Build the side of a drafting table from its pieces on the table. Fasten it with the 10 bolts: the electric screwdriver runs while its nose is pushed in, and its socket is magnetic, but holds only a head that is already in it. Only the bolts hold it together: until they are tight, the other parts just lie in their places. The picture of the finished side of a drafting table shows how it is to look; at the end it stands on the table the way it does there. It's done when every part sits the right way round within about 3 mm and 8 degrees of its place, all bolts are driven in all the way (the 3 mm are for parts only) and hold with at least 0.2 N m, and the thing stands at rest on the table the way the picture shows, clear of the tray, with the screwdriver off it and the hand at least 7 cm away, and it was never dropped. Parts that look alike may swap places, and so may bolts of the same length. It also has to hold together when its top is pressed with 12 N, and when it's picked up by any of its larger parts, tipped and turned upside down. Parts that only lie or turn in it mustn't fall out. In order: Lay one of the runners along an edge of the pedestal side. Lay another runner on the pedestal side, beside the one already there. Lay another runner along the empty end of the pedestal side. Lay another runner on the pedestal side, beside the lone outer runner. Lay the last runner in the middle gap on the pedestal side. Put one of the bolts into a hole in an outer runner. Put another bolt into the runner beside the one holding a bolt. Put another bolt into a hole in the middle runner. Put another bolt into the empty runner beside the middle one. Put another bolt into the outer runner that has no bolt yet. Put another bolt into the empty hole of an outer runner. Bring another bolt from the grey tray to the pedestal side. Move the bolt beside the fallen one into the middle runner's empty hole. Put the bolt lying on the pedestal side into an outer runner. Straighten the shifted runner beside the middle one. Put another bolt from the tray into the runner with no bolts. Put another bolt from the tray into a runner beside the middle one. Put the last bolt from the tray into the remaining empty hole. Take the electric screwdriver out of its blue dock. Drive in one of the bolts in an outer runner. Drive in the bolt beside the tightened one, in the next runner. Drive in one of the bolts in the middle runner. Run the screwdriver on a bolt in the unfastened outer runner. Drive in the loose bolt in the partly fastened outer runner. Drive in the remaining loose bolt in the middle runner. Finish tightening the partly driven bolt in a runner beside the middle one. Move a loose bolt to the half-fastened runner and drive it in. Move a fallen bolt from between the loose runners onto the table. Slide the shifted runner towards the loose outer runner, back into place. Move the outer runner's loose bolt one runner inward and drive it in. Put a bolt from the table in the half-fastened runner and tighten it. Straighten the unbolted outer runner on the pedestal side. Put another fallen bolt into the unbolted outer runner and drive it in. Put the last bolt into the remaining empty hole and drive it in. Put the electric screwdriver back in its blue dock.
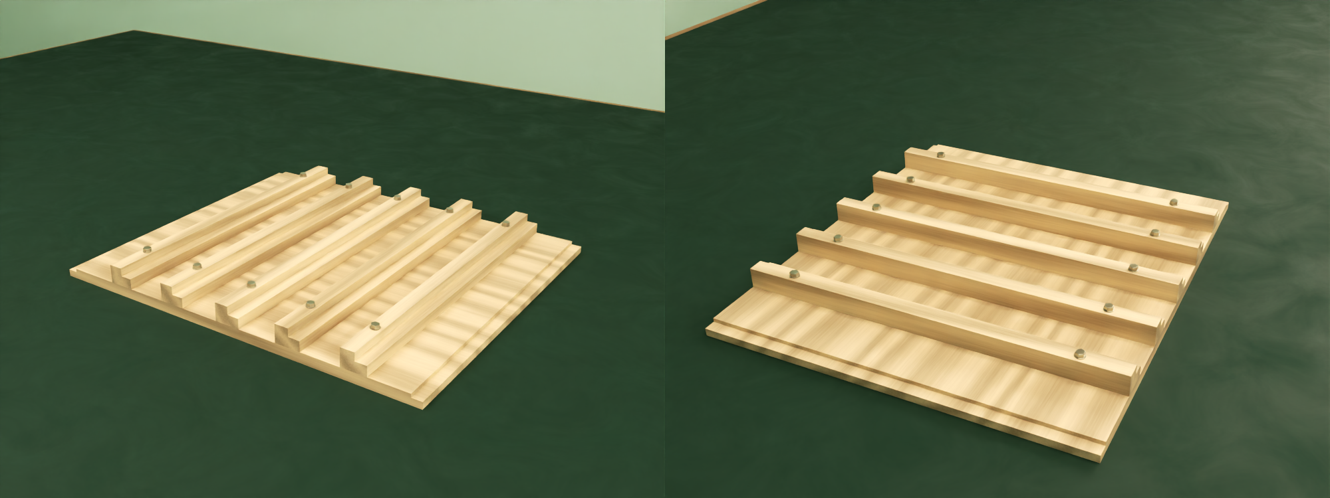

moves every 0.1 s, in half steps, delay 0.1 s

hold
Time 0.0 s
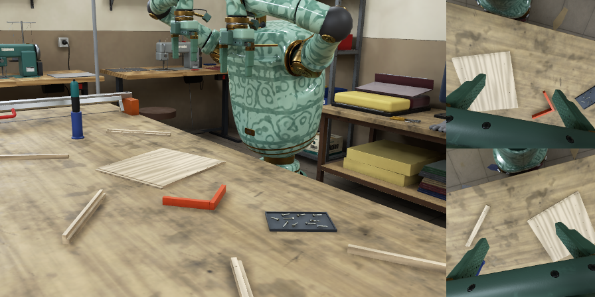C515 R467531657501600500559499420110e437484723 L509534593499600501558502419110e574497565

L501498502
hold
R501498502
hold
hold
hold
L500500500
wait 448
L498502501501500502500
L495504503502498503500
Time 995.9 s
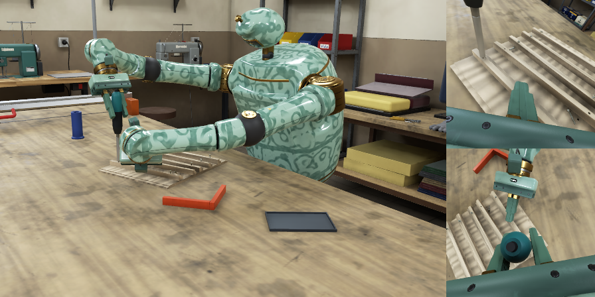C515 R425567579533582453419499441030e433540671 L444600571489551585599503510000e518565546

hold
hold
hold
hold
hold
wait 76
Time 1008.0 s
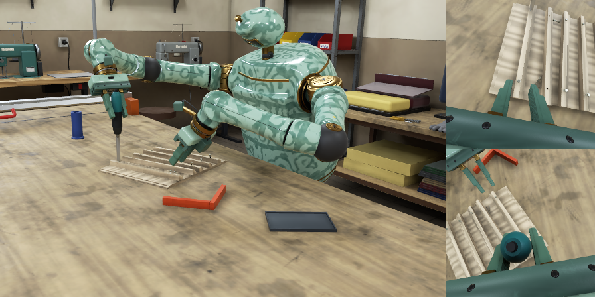C515 R425567579533582453419499441030e433540671 L471592556446578532553502585028e565566518

hold
hold
hold
hold
hold
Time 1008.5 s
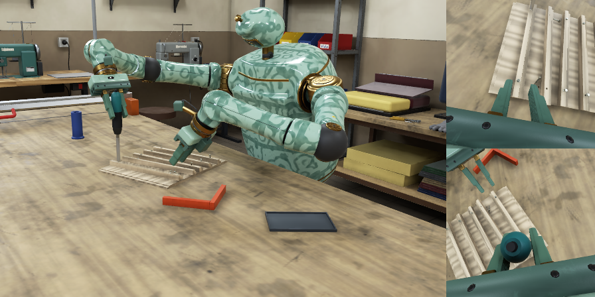C515 R425567579533582453419499441030e433540671 L471592556447579531553502585028e565566518

hold
hold
hold
hold
hold
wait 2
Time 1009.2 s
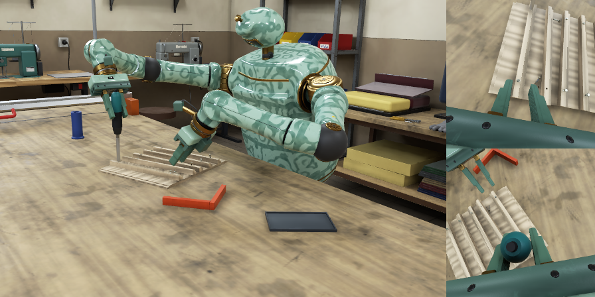C515 R425567579533582453419499441030e433540671 L471592556447579531553502585028e565566518

hold
hold
hold
hold
hold
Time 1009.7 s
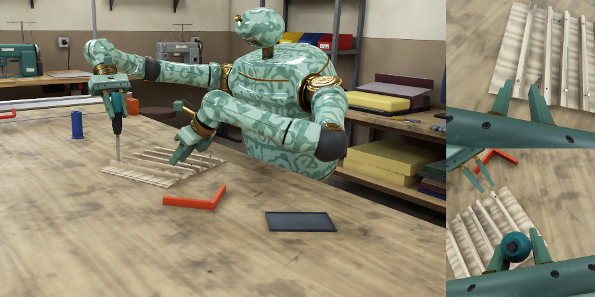C515 R425567579533582453419499441030e433540671 L471592556447579531553502585028e565566518

hold
hold
hold
hold
hold
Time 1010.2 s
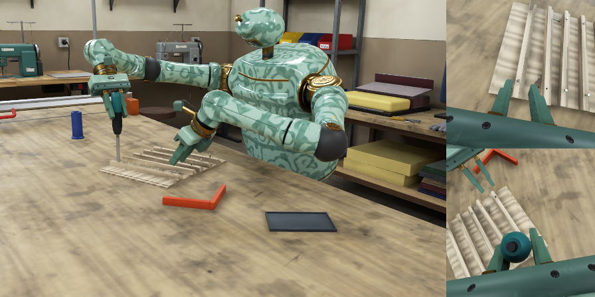C515 R425567579533582453419499441030e433540671 L471592556447579531553502585028e565566518

hold
hold
hold
hold
hold
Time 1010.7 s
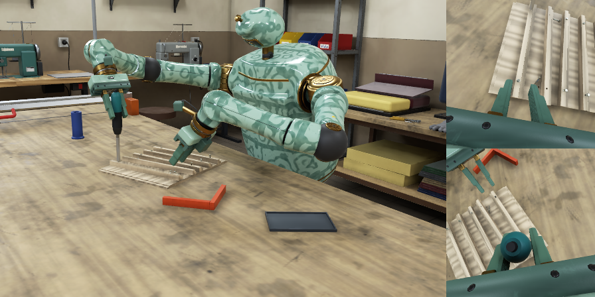C515 R425567579533582453419499441030e433540671 L471592556447579531553502585028e565566518

hold
hold
hold
hold
hold
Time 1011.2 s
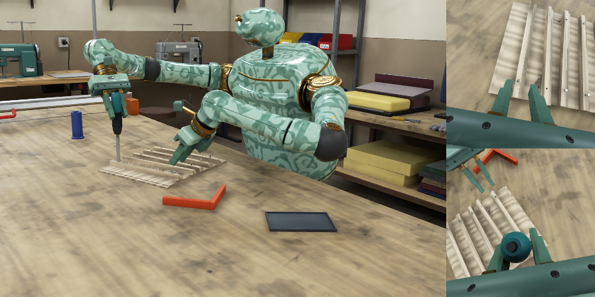C515 R425567579533582453419499441030e433540671 L471592556447579531553502585028e565566518

hold
hold
hold
hold
hold
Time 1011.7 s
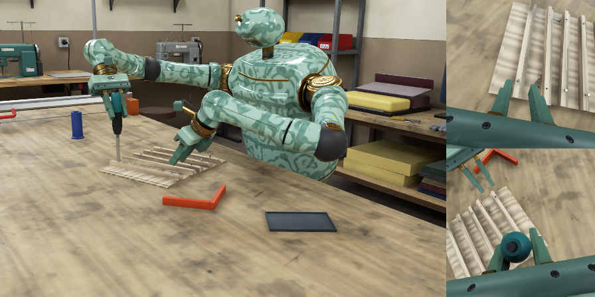C515 R425567579533582453419499441030e433540671 L471592556447579531553502585028e565566518

hold
hold
hold
hold
hold
hold
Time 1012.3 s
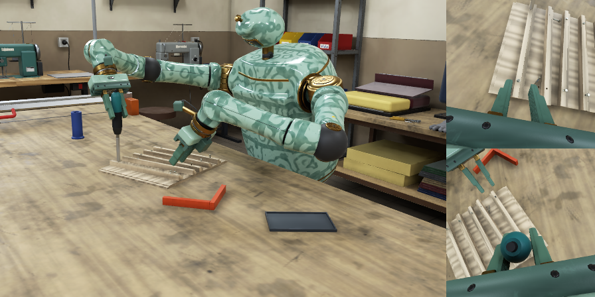C515 R425567579533582453419499441030e433540671 L471592556447579531553502585028e565566518

hold
hold
hold
hold
hold
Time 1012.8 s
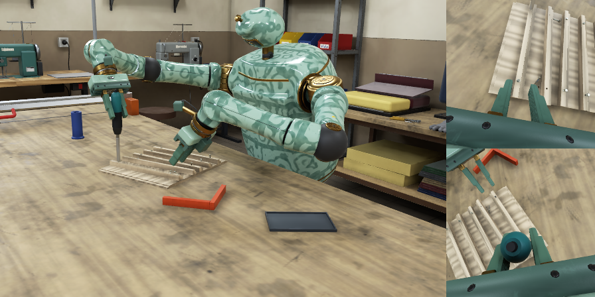C515 R425567579533582453419499441030e433540671 L471592556447579531553502585028e565566518

hold
hold
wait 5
L500500500
L501508502
L501518502
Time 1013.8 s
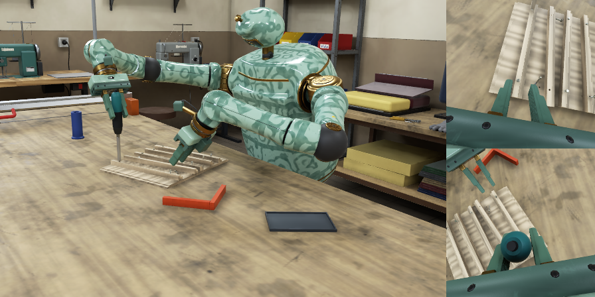C515 R426567580535582455419502441030e433540670 L471592556447579531553502585028e565566518

L501526502
L501530502
L501528502
L500524500
L500520500
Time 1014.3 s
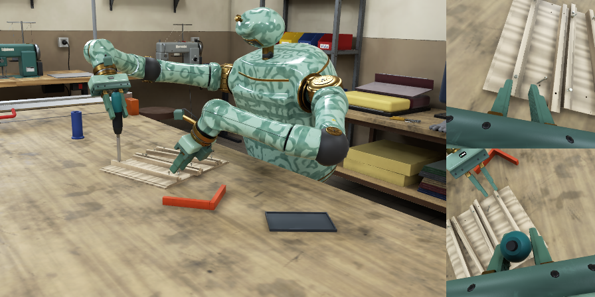C515 R425568579534582454419501441030e433540671 L471599556447579531553502585028e566569519

L501520502
L501520502
L500522500
hold
L499522498
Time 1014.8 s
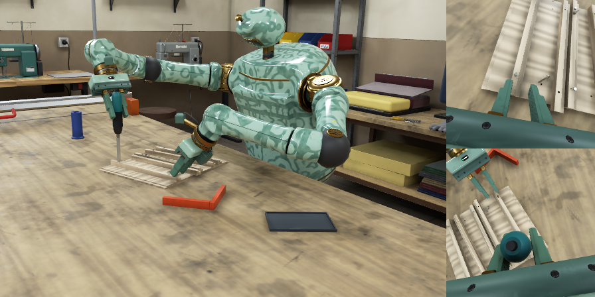C515 R426567580533582453419500441030e433540671 L471601556445578531553504584027e567570519

L498522497
hold
L497522495
hold
L496522493
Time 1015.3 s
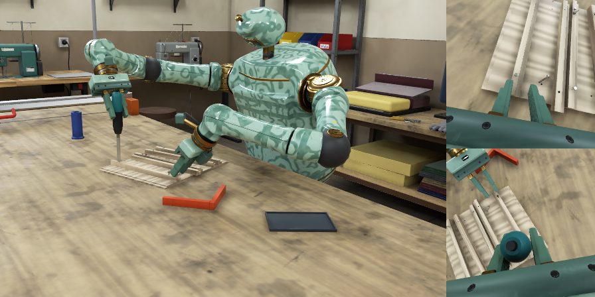C515 R426567580533582453419499441030e433540671 L471601556445578531554504584027e567570519

hold
L497522495
hold
hold
L497522495
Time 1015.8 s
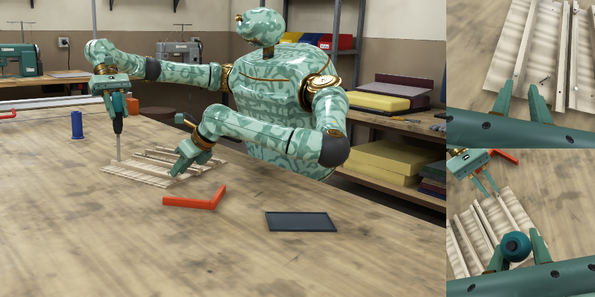C515 R426567580533582453419499441030e433540671 L471601556446578531554504584026e567570519

hold
hold
hold
hold
hold
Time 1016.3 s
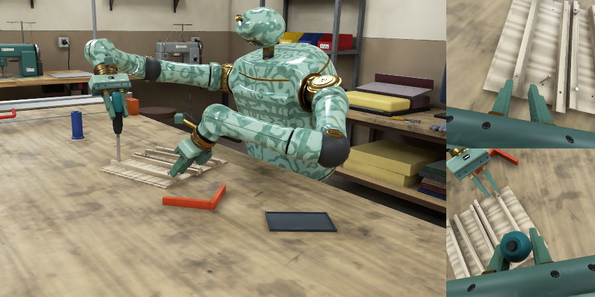C515 R426567580533582453419500441030e433540671 L470601556446578531554504584027e567570519

hold
hold
hold
hold
hold
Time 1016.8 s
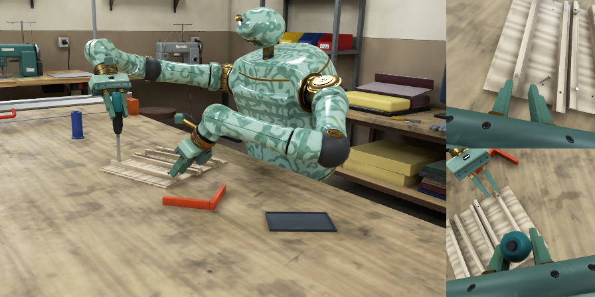C515 R426567580533582453419500441030e433540671 L470601556446578531554504584027e567570519

hold
hold
hold
hold
hold
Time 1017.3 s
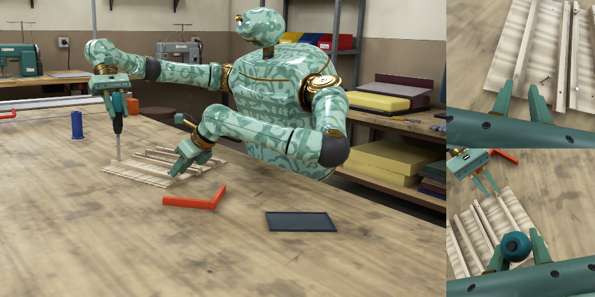C515 R426567580533582453419500441030e433540671 L470601556446578531554504584027e567570519

hold
hold
hold
hold
hold
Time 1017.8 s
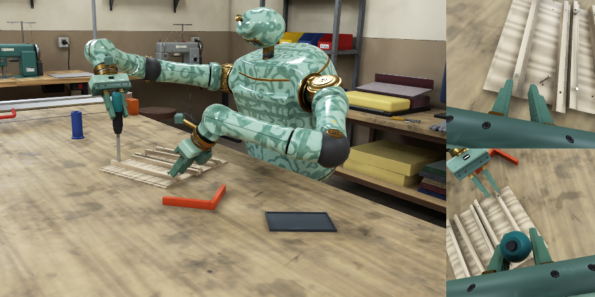C515 R426567580533582453419500441030e433540671 L470601556446578531554504584027e567570519

hold
hold
hold
hold
hold
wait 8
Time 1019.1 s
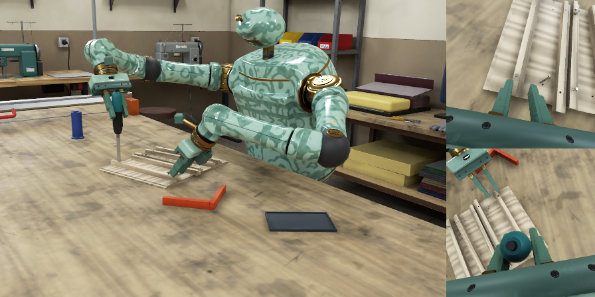C515 R426567580533582453419500441030e433540671 L470601556446578531554504584027e567570519

hold
hold
hold
hold
hold
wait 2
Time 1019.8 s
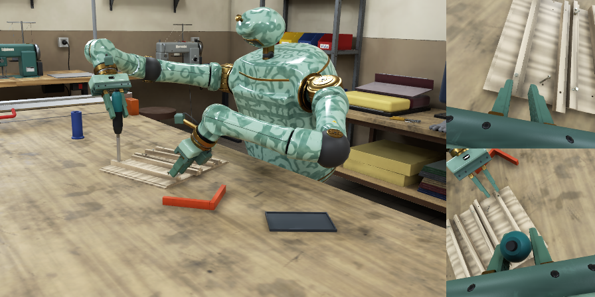C515 R426567580533582453419500441030e433540671 L470601556446578531554504584027e567570519

hold
hold
hold
hold
hold
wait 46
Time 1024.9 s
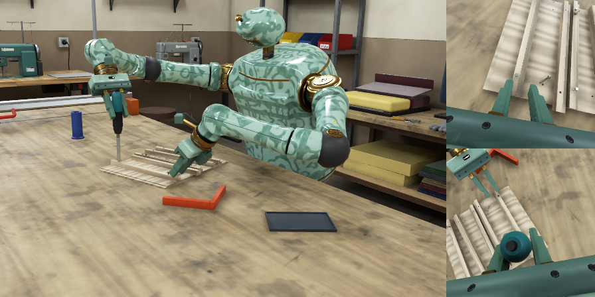C515 R426567580533582453419500441030e433540671 L470601555446578531554504584027e567570519

hold
hold
hold
hold
hold
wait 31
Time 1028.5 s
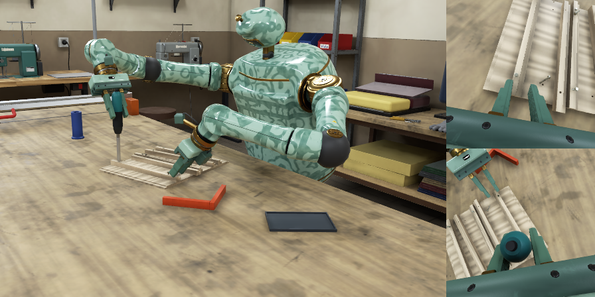C515 R426567580533582453419500441030e433540671 L470601555446578531554504584027e567570519

hold
hold
hold
hold
hold
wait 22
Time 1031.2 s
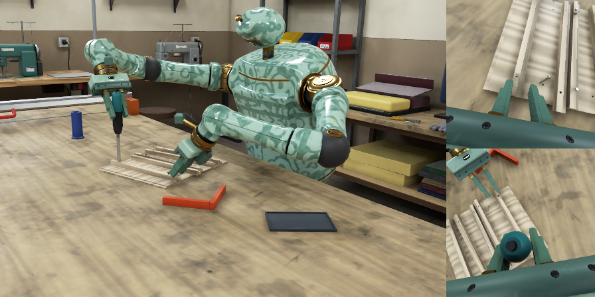C515 R426567580533582453419500441030e433540671 L470601555445578531554504584027e567570519

hold
hold
hold
hold
hold
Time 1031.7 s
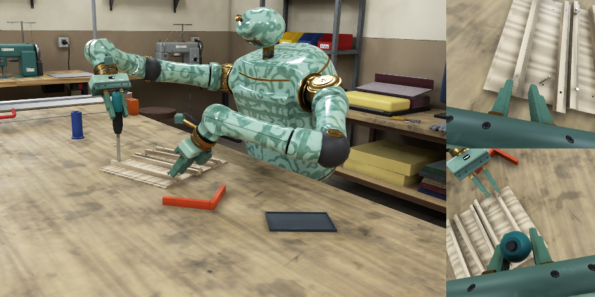C515 R426567580533582453419500441030e433540671 L470601555445578531554504584027e567570519

hold
hold
hold
hold
hold
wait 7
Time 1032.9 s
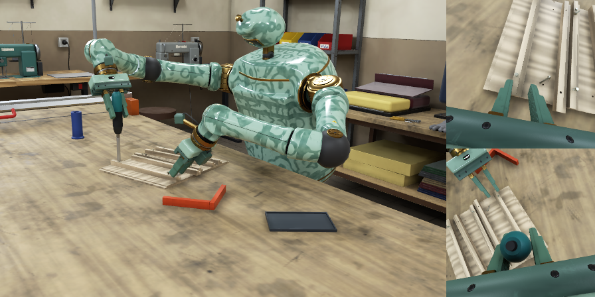C515 R426567580533582453419500441030e433540671 L470601555445578531554504584027e567570519

hold
hold
hold
hold
hold
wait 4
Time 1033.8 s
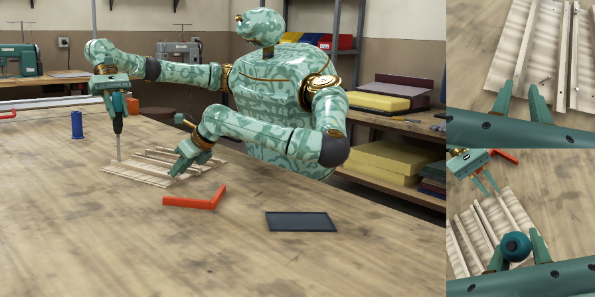C515 R426567580533582453419500441030e433540671 L470601555445578531554504584027e567570519

hold
hold
hold
hold
hold
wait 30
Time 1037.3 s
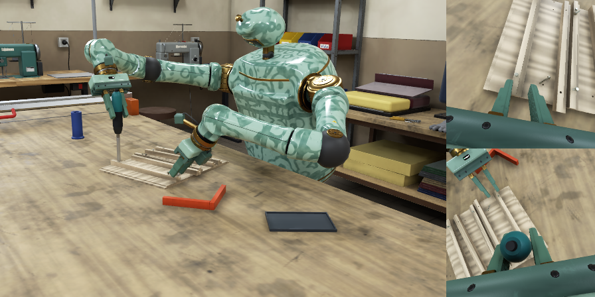C515 R426567580533582453419500441030e433540671 L470601555445578531554504584027e567570519

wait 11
L499520498
L499518498
L499514498
L501512497
L502510499
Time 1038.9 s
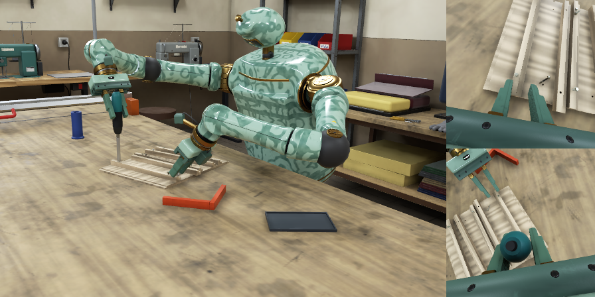C515 R426567580534582454419500441030e433540671 L470600555446578531554503584027e567570519

L502508499
L502504499
L501502502
L501498502
L501494502
L500490500
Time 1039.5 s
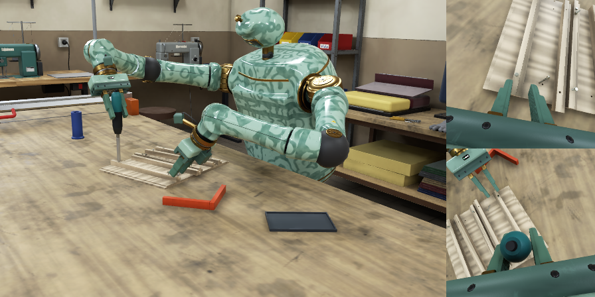C515 R425568579534582454419501441030e433540671 L471600555447579531553503585028e566570519

L500486500500502500500
L499480498500504500500
L496478498500504500500
L496480498500506500500
L496488498
